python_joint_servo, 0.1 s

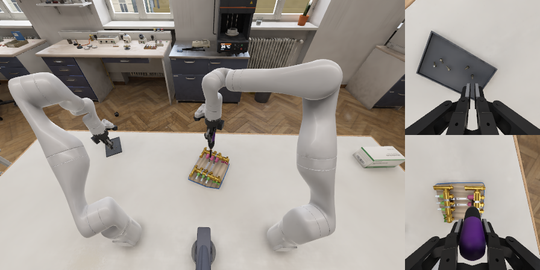R joints 15 35 -38 81 21 72 11, 461 -30 230, 0 0 -100, 91 -42 0, 35. L joints -32 46 -1 86 1 47 62, 520 606 56, 0 0 -100, -53 -85 0, 7. Camera -81 2 826, 68 2 -73, 3 -100 0
right.servo_j([0.255, 0.607, -0.660, 1.406, 0.375, 1.257, 0.197])
right.gripper.move(0.035)
left.servo_j([-0.555, 0.807, -0.017, 1.506, 0.014, 0.826, 1.089])
left.gripper.move(0.007)

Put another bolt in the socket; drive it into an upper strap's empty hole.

right.servo_j([0.254, 0.607, -0.660, 1.408, 0.375, 1.255, 0.197])
right.gripper.move(0.000)
left.gripper.move(0.008)
